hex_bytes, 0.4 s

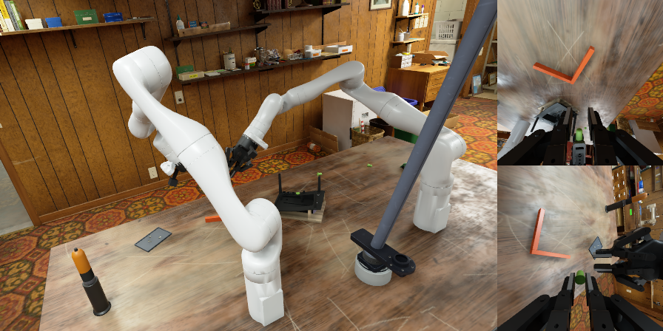R -120 518 1018, -61 67 -42, -67 -72 -17, 15. L -205 533 971, 48 86 17, -49 10 86, 23. Camera 708, -4 44 90, 100 9 0

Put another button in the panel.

8C75FB4D7AFF7B24F3FFF8157FB71D800800800B9B
